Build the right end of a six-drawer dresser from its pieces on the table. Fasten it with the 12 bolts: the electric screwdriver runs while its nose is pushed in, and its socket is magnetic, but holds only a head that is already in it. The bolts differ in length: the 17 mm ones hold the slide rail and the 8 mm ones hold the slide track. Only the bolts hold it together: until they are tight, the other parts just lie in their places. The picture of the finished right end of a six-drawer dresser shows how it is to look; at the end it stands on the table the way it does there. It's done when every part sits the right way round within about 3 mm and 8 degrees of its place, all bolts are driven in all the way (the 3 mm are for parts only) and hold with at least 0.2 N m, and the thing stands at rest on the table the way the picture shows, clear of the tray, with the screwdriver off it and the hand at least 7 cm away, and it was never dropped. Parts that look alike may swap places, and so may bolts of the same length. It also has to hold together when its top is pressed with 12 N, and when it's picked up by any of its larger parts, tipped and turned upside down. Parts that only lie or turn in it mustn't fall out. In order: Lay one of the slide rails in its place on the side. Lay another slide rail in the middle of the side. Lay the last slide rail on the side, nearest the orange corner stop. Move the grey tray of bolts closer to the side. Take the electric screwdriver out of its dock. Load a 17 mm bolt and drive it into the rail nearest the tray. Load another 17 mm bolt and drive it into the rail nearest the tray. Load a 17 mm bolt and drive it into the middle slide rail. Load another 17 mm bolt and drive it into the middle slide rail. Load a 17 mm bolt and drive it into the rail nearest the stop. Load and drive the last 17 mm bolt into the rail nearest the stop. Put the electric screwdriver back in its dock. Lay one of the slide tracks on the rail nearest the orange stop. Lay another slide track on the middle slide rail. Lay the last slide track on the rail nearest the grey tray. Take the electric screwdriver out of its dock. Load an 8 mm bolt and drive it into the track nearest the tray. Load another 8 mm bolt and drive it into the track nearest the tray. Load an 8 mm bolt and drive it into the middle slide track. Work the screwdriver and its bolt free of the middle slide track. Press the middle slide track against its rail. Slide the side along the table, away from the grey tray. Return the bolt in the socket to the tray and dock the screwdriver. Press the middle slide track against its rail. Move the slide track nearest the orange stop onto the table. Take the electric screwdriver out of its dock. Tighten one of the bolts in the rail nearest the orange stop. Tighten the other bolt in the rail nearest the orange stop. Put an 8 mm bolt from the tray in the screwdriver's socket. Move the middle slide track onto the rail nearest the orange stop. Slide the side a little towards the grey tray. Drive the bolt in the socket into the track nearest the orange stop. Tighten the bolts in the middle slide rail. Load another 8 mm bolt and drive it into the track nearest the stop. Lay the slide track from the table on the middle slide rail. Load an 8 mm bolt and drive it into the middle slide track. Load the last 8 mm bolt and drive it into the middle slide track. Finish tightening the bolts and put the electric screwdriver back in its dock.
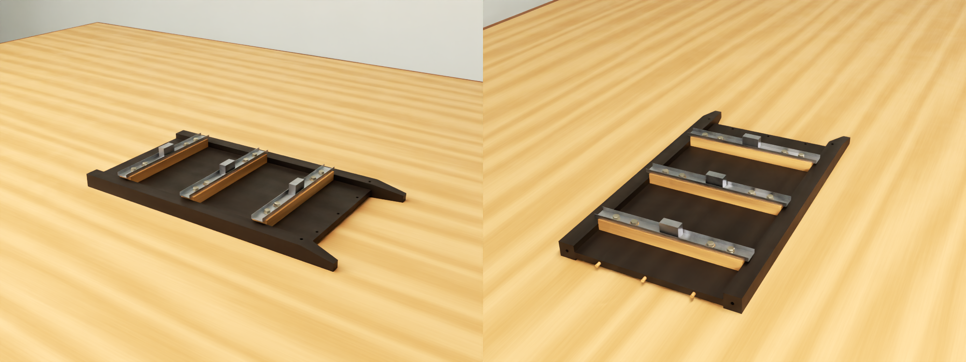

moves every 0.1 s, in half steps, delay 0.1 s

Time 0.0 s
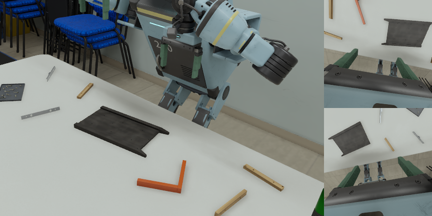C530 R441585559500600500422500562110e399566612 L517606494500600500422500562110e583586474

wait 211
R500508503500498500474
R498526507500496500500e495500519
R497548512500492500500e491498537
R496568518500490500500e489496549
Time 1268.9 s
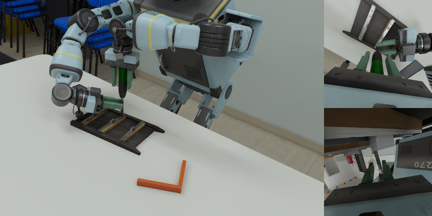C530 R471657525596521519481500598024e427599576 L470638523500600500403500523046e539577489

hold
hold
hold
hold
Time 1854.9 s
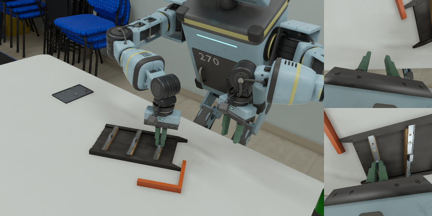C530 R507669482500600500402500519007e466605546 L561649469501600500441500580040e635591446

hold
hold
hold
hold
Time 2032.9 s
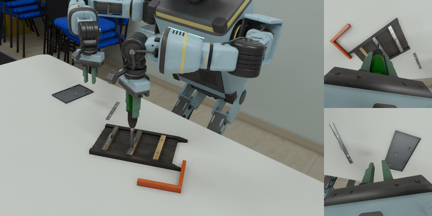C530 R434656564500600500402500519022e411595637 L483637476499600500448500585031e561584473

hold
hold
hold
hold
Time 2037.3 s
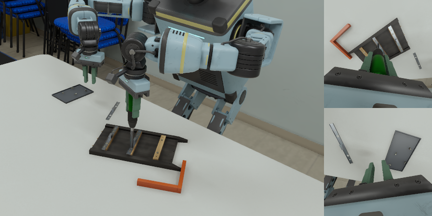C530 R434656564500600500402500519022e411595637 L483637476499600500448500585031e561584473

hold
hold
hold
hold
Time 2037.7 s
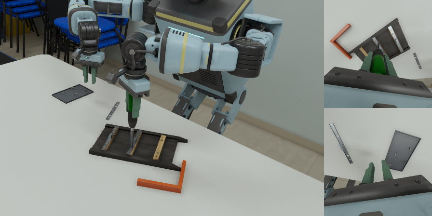C530 R434656564500600500402500519022e411595637 L483637476499600500448500585031e561584473

hold
hold
hold
hold
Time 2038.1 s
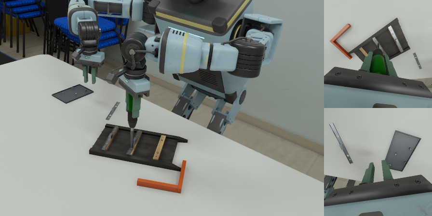C530 R434656564500600500402500519022e411595637 L483637476499600500448500585031e561584473

hold
hold
hold
hold
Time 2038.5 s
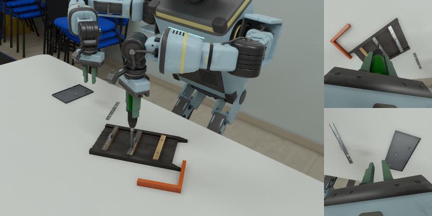C530 R434656564500600500402500519022e411595637 L483637476499600500448500585031e561584473

hold
hold
hold
hold
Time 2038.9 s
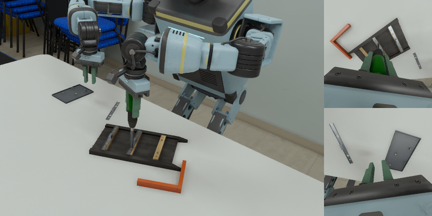C530 R434656564500600500402500519022e411595637 L483637476499600500448500585031e561584473

hold
hold
hold
hold
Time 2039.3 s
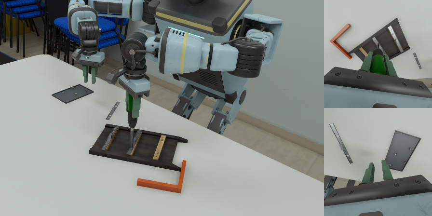C530 R434656564500600500402500519022e411595637 L483637476499600500448500585031e561584473

hold
hold
hold
hold
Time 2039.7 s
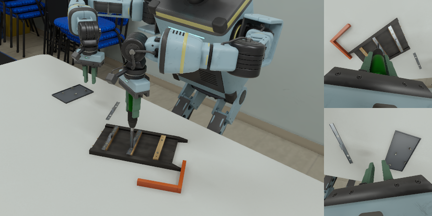C530 R434656564500600500402500519022e411595637 L483637476499600500448500585031e561584473

hold
hold
hold
hold
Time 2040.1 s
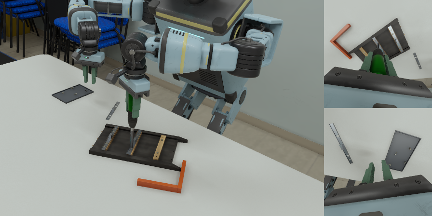C530 R434656564500600500402500519022e411595637 L483637476499600500448500585031e561584473

hold
hold
L503502500
hold
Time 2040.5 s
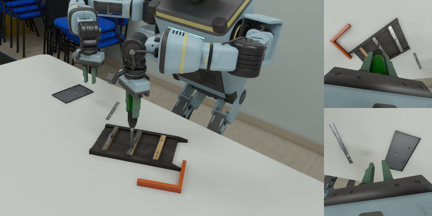C530 R434656564500600500402500519022e411595637 L483637476499600500448500585031e561584473

hold
L502502499
hold
hold
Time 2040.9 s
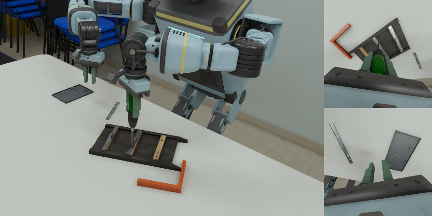C530 R434656564500600500402500519022e411595637 L484637476499600500448500585031e561584473

hold
hold
hold
hold
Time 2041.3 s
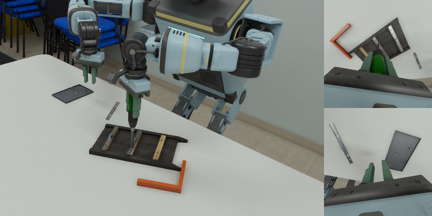C530 R434656564500600500402500519022e411595637 L484637476499600500448500585031e561584473

hold
hold
hold
hold
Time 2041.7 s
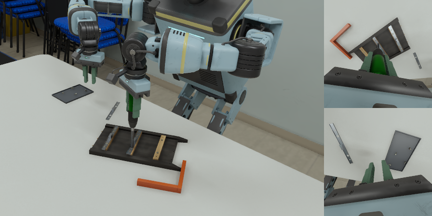C530 R434656564500600500402500519022e411595637 L484637476499600500448500585031e561584473

hold
hold
hold
hold
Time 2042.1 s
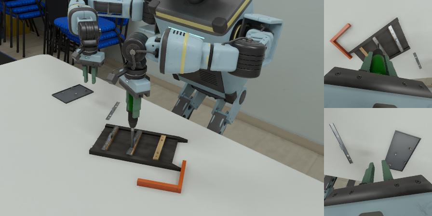C530 R434656564500600500402500519022e411595637 L484637476499600500448500585031e561584473

hold
hold
hold
hold
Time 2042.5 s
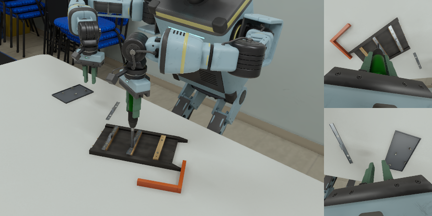C530 R434656564500600500402500519022e411595637 L484637476499600500448500585031e561584473

hold
hold
hold
hold
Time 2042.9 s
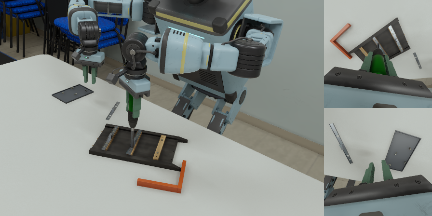C530 R434656564500600500402500519022e411595637 L484637476499600500448500585031e561584473

hold
hold
hold
hold
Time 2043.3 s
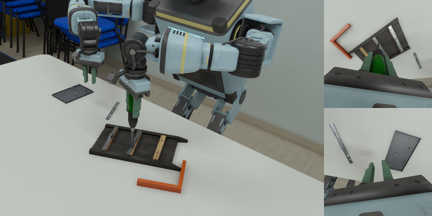C530 R434656564500600500402500519022e411595637 L484637476499600500448500585031e561584473

hold
hold
hold
hold
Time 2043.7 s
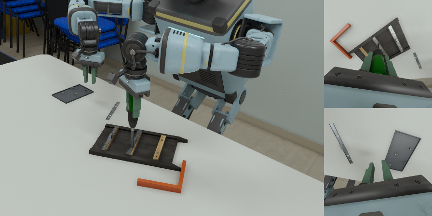C530 R434656564500600500402500519022e411595637 L484637476499600500448500585031e561584473

hold
hold
hold
hold
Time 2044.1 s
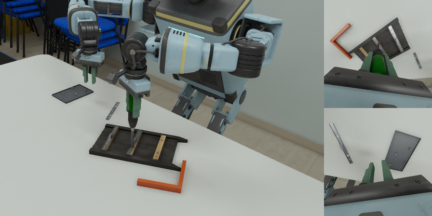C530 R434656564500600500402500519022e411595637 L484637476499600500448500585031e561584473

hold
hold
hold
hold
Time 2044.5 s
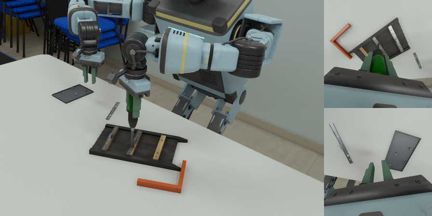C530 R434656564500600500402500519022e411595637 L484637476499600500448500585031e561584473

hold
hold
hold
hold
